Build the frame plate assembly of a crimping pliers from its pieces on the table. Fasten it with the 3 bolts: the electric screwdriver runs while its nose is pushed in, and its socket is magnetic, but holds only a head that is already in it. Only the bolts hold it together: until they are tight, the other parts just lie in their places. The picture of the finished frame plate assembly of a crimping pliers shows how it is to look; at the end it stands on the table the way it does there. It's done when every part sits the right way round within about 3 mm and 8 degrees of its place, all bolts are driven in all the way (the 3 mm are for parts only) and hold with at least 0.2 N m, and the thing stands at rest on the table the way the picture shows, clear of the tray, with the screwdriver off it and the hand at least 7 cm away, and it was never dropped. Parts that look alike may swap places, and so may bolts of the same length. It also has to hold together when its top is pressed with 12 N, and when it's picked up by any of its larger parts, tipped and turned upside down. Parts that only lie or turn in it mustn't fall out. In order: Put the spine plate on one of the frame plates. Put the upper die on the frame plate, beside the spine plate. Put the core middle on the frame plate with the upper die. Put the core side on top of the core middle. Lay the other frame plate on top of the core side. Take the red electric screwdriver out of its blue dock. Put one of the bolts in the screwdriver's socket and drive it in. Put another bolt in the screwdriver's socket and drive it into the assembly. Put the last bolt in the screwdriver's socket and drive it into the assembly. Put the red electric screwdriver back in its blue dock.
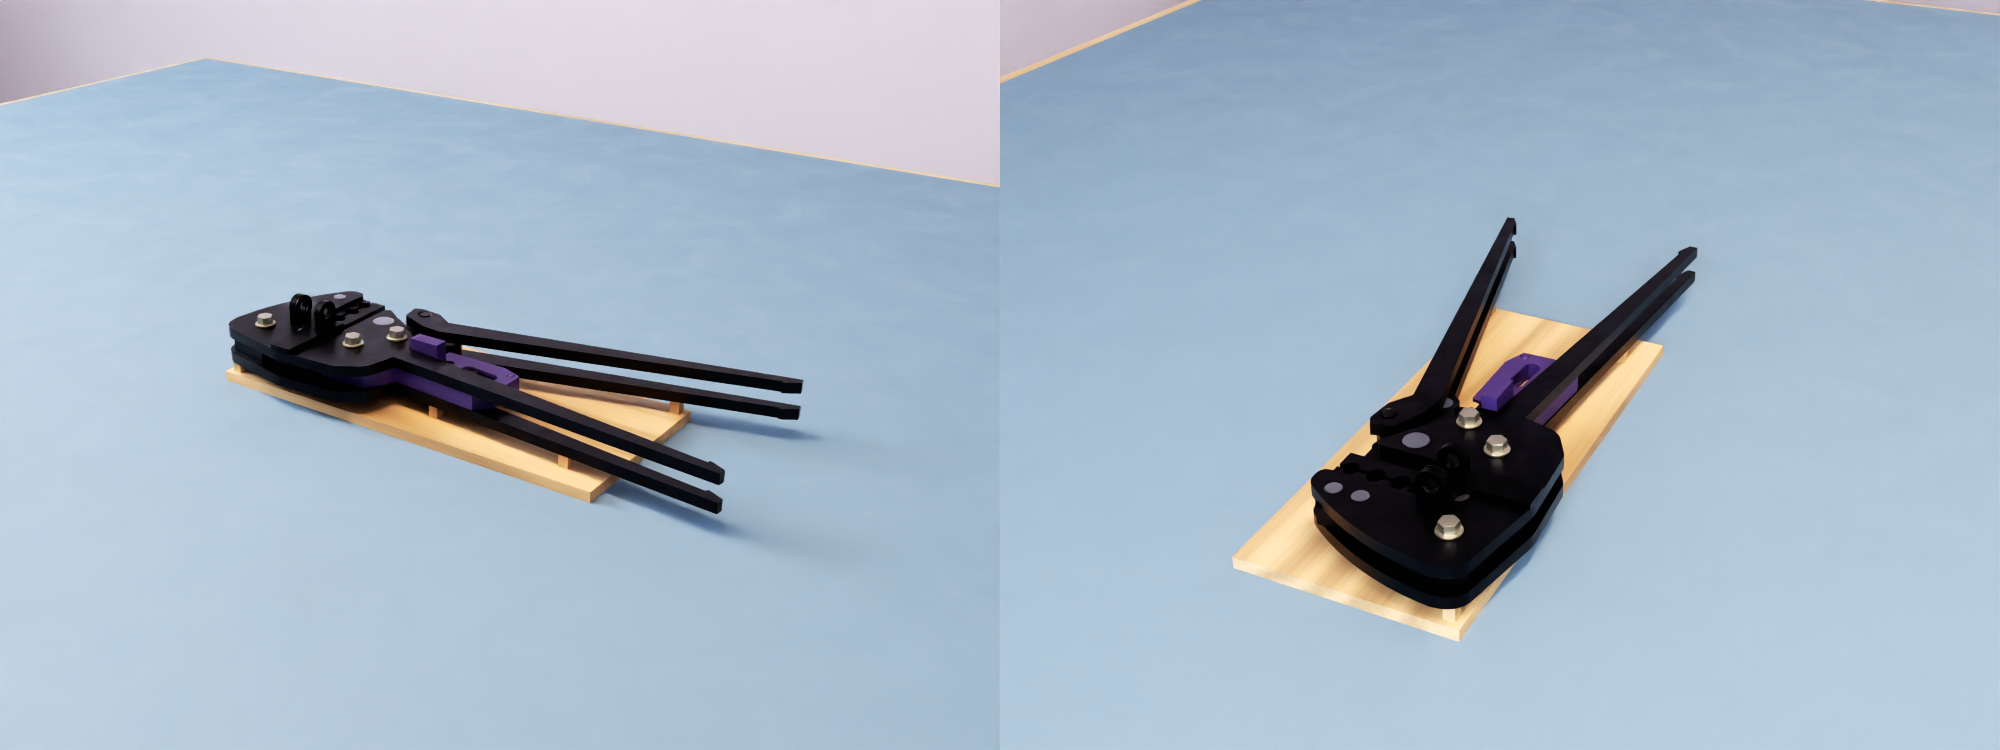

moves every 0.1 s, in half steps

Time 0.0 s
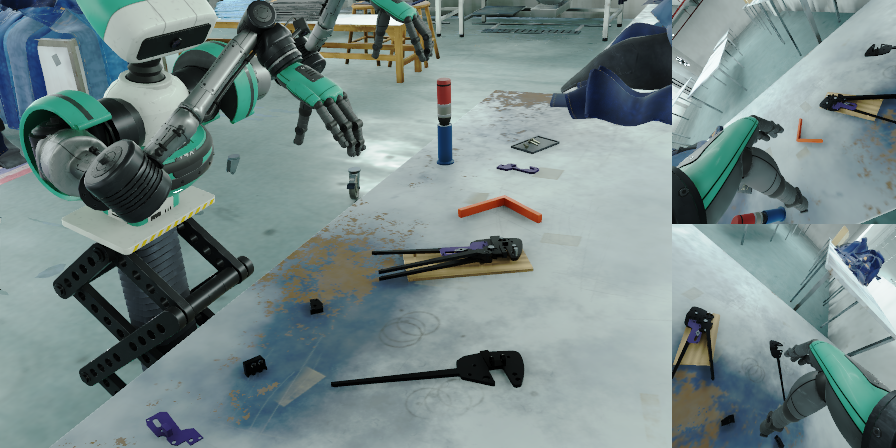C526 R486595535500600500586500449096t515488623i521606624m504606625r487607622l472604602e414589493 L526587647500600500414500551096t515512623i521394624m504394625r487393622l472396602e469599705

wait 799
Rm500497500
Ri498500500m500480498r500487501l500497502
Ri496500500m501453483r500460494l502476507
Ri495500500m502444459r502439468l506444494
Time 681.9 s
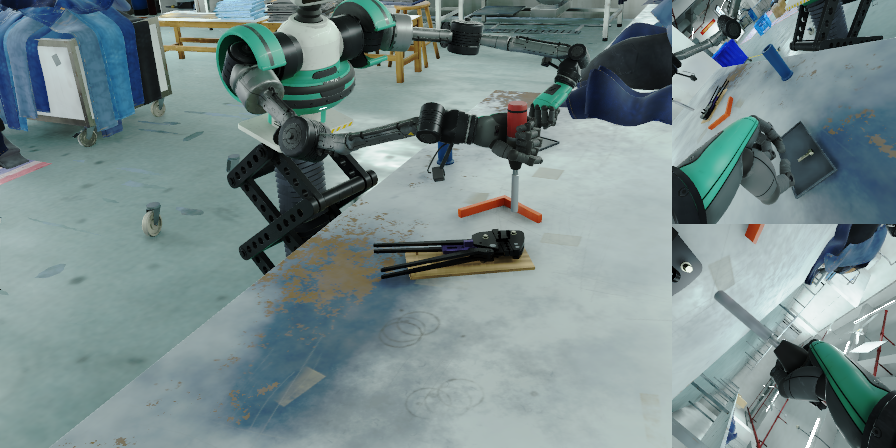C526 R586621569566510426572518567000t537566601i520534573m506532573r491528570l479527569e470627634 L629667727497600498587503550002t517466606i519440608m506457574r490460566l479461560e584608779

hold
R500496502t497507496
R500498502m500510483
hold
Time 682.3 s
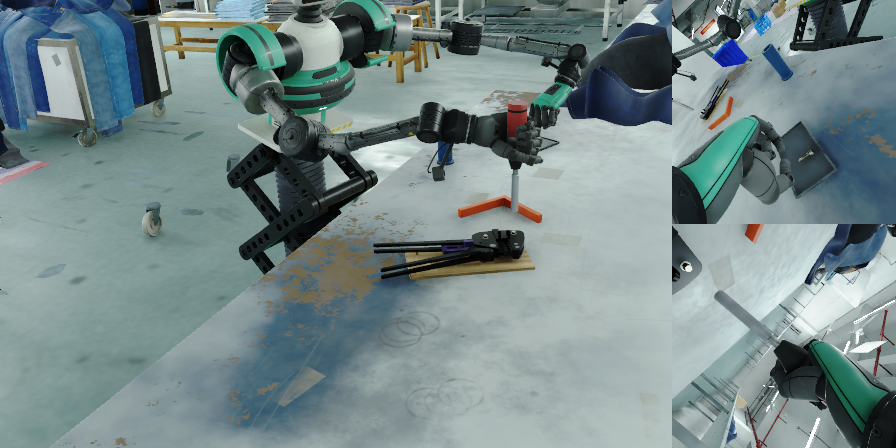C526 R586621569566509426572518567000t537566601i520534573m506532573r491528570l479527569e470627634 L629667727497600498587503550002t517466606i519440608m506457574r490460566l479461560e584608779

hold
Rt497506497
hold
hold
hold
Ri502511480
hold
hold
hold
Rm499510483
hold
hold
Rr498512480
hold
hold
hold
hold
Rm500510483
hold
hold
hold
hold
hold
hold
hold
hold
hold
hold
hold
Rr499512481
hold
hold
hold
hold
hold
Rl498513478
Rm500510483
hold
hold
hold
hold
hold
Rr499512480
Rl499514478
hold
hold
hold
hold
hold
hold
Rt497507496
Rl498513479
hold
Ri502510479
Rr498512480
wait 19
Rr499512480
hold
hold
hold
hold
hold
hold
hold
hold
hold
hold
hold
hold
hold
hold
hold
Ri502511480
hold
hold
hold
hold
hold
hold
hold
hold
hold
hold
hold
hold
hold
hold
hold
hold
hold
hold
Rr498512481
hold
hold
hold
hold
hold
hold
hold
hold
Rr499512480
hold
hold
hold
hold
hold
hold
hold
Rl498513478
hold
hold
hold
hold
hold
hold
hold
hold
hold
hold
hold
hold
Rl499514478
hold
hold
hold
hold
Ri502510479
hold
hold
hold
Rl498513479
hold
hold
hold
hold
hold
hold
hold
hold
hold
hold
hold
hold
hold
hold
hold
hold
Rm499510482
Rr498512481
L498502502
L495512509
L490522515
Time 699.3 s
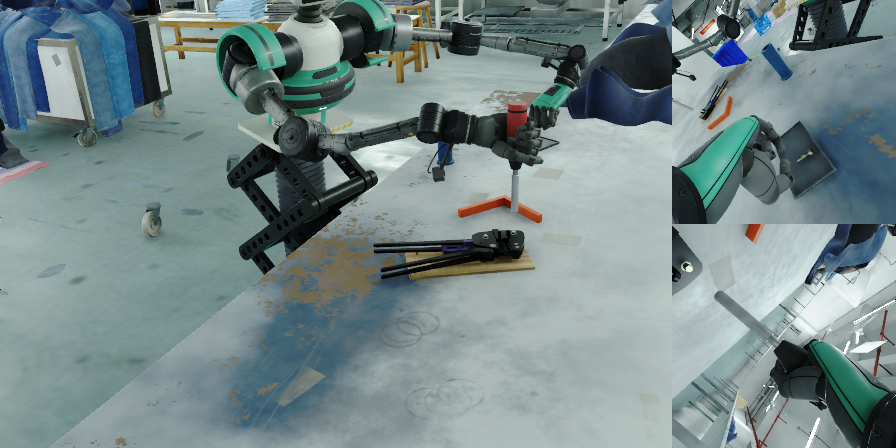C526 R586621569566509426572518567000t537565602i519534573m505532573r491528570l479527569e470627634 L629668728497600499587503550002t517466606i519440608m506457574r490460566l479461560e584608780

L488530519500502500500
L488532517
L493528509
Rm500510483 L498522504
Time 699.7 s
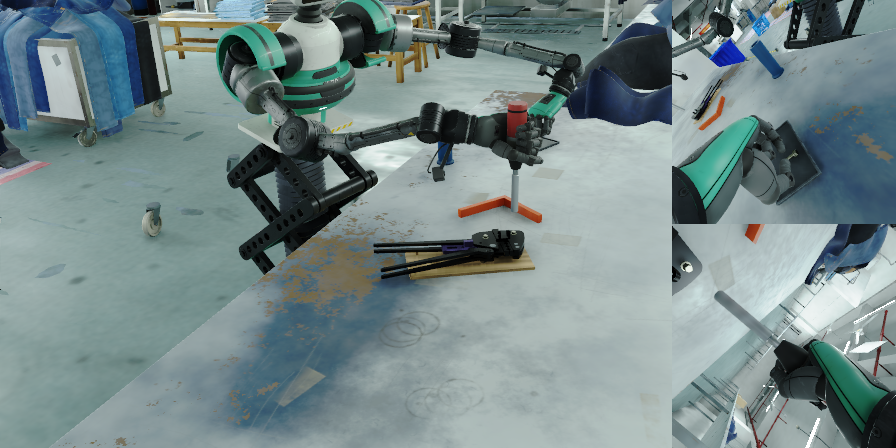C526 R586621569566509426572518567000t537565602i519534573m505532573r491528570l479527569e470627634 L627675731497600499587503549002t517466606i519440608m506457574r490460566l479461560e583610782

L498516502
Rr499512481 L498512500
hold
hold
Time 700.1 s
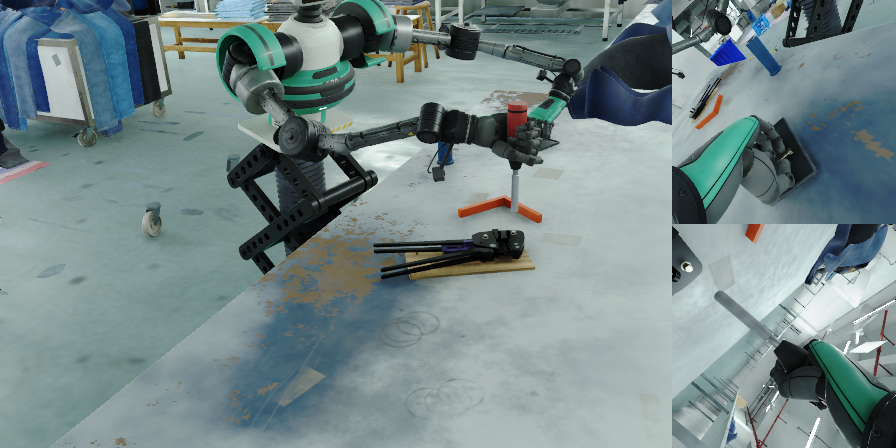C526 R586621569566509426572518567000t537565602i519534573m505532573r491528570l479527569e470627634 L626677731497600499587503549002t517466606i519440608m506457574r490460566l479461560e583612782

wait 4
L498500502
L498502502
hold
L500504500t501498500i500502500
Rr499512480 Lt501498499i500502499l500500499
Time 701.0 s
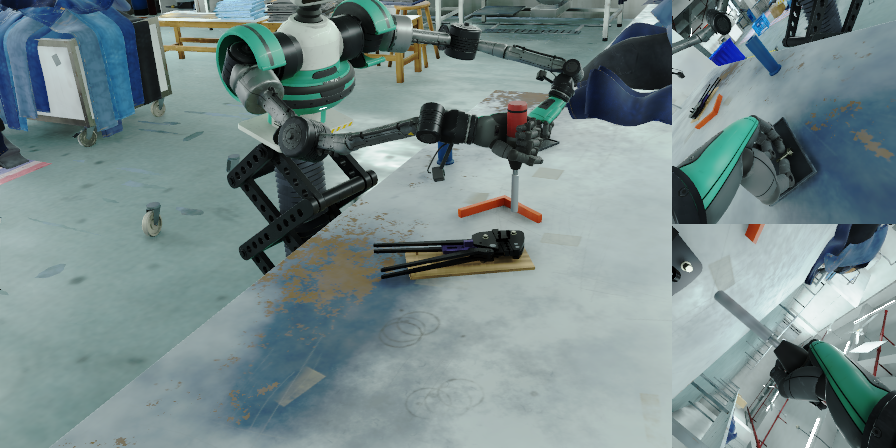C526 R586621569566509426572518567000t537565602i519534573m505532573r491528570l479527569e470627634 L626678731497600499587503549001t517465606i519441607m506457574r490460566l479461560e583612782

Lt501495498i501504498m500500497r500500497l500500498
Rm500510483 L500502502t501493497i501506497l501500497
Ri503511480 Lm500500497r500500497
Li500504499m500500497r500500497l501499497
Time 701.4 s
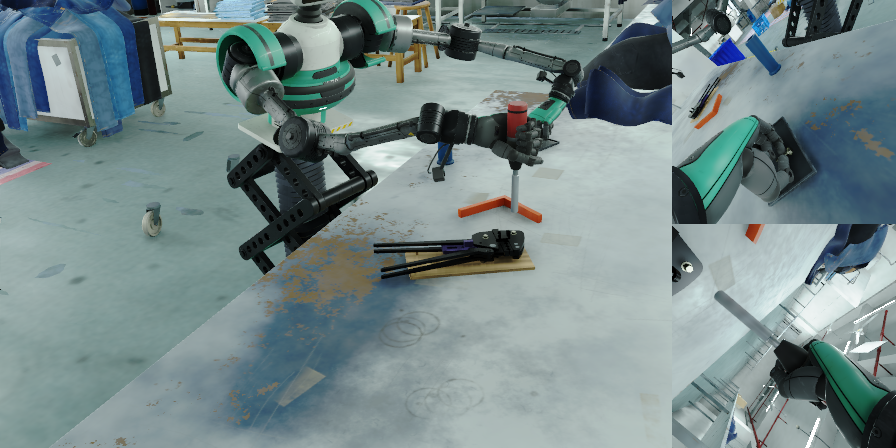C526 R586621569566510426572518567000t537565602i519534573m505532573r492528570l479527569e470627634 L626678731497600499587503549000t518460604i519445605m507457571r490460563l479461557e583612781

Lm500500497r500500497
L500502502t500496499i501505499m500500497r500500497l500500498
Li501505498m500500497r500500497l500500498
Lt500495498m500500497l500500498
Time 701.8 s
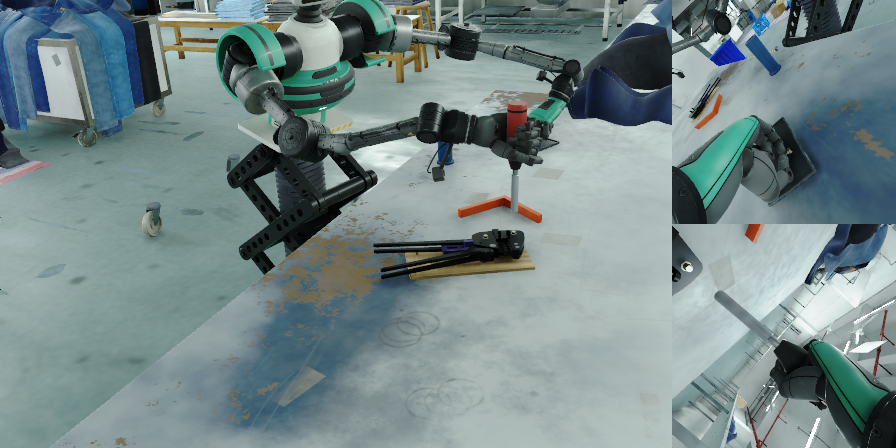C526 R586621569566509426572518567000t537565602i520534573m505532573r492528570l479527569e470627634 L626678731497600499587503549000t518460604i519445606m507457567r490460560l479460554e583612782

Li501506498m500500497r500499497l500499498
Ri502511480 Lm500500497l500499498
Lm500499498
Li501506497r499499499l500499499
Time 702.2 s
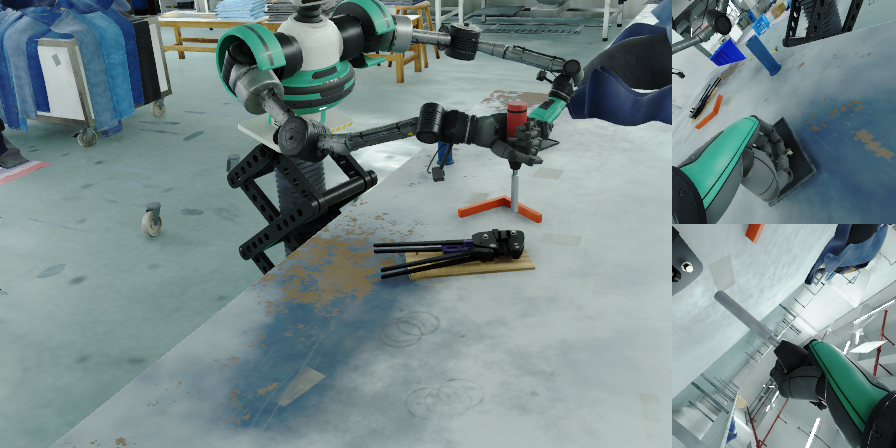C526 R586621569566509426572518567000t537565602i519534573m505532573r492528570l479527569e470627634 L626678731497600499587503549000t518460604i519446607m507456564r490459557l479459552e583612781

Lt501494498m500499499
Lm500499499r499499499e488546497
L500496502t501496499i501505498r500499499
L500482504t500499500i500502499m500500501r500499501l500500501
